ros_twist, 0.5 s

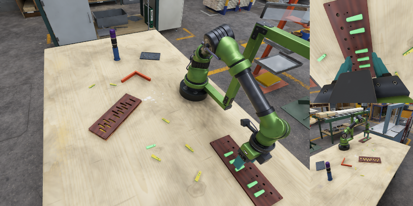R 91 466 822, 0 0 -100, 100 -3 0, 58. Camera 520 583 1430, -29 -63 -72, -91 41 1

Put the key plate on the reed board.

twist: {linear: {x: -0.002, y: 0.004, z: -0.017}, angular: {x: 0.01, y: 0.00, z: 0.02}}
gripper: {position: 0.058}
